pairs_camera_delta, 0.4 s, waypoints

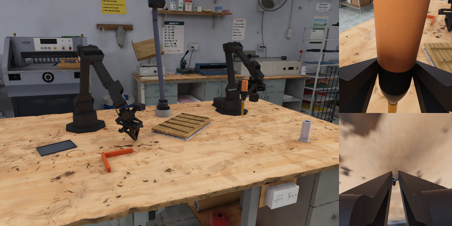R -162 118 1163, 25 79 56, -77 -19 61, 6. L 391 -101 1282, -62 50 -60, -76 -18 62, 30. Camera 1230, 1 -96 -29

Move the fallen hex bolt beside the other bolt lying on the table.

R: position x=+0 y=+4 z=+0 rotation rx=-0.3 ry=+0.2 rz=+0.0 grip=-6 | L: position x=+0 y=+0 z=+0 rotation rx=+0.1 ry=+0.0 rz=+0.0 grip=-10
